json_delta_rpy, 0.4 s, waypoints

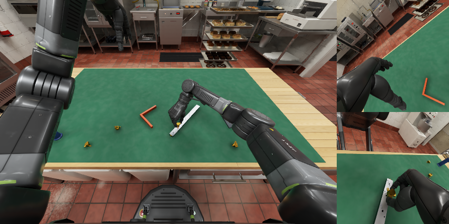R 476 -56 55, -7 -6 -100, -67 74 0, 10, tips 15 28 124, 15 62 126, 7 45 62, -10 43 56, -22 42 51. L 582 164 448, 0 0 -100, -100 0 0, 96, tips 15 12 123, 21 -106 124, 4 -106 125, -13 -107 122, -28 -104 102. Base. Head 0 46. Camera 105 1 594, 65 0 -76, 0 -100 0

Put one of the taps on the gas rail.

{"right": {"position": {"x": 0.3, "y": 0.0, "z": -10.0}, "rotation": {"roll": 0.1, "pitch": -0.2, "yaw": 0.0}, "grip": 0.00, "thumb": {"thumb_x": 0.4, "thumb_y": 9.7, "thumb_z": -1.9}, "index": {"index_x": 1.9, "index_y": -10.0, "index_z": -3.2}, "middle": {"middle_x": 0.0, "middle_y": 0.0, "middle_z": -0.1}, "ring": {"ring_x": 0.0, "ring_y": -0.1, "ring_z": 0.1}, "little": {"little_x": 0.7, "little_y": -1.0, "little_z": 1.1}}, "left": {"position": {"x": 0.0, "y": -0.7, "z": 0.0}, "rotation": {"roll": 0.1, "pitch": 0.3, "yaw": 0.1}}}
